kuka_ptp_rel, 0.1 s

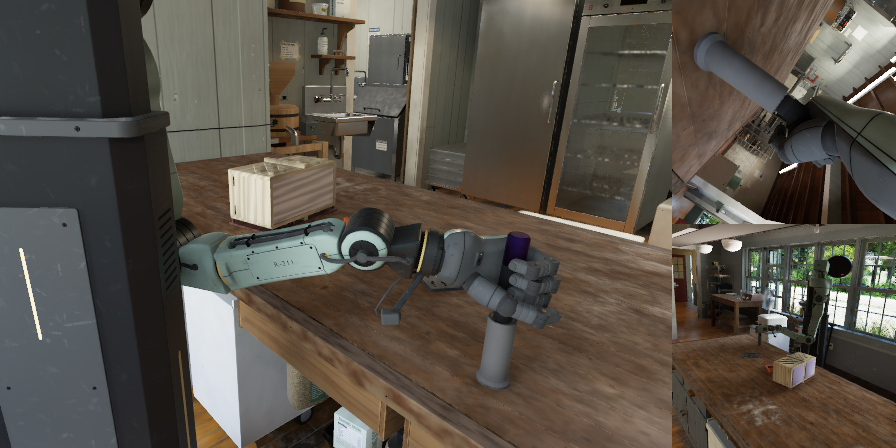R joints 108 4 104 12 -26 -102, -140 -614 153, -77 -63 -10, 64 -76 -9, 0, tips 44 74 124, 27 48 80, 7 47 80, -13 43 74. Torso joints 586. Base. Camera -622 -312 425, 95 -3 -32, -3 -100 2

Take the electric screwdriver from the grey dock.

PTP_REL {A1 -0.05, A2 0.24, A3 1.01, A4 -0.64, A5 -1.21, A6 0.67}
SET_index({index_x 0.7, index_y 1.5, index_z -1.1})
SET_middle({middle_x 0.0, middle_y 0.6, middle_z -1.1})
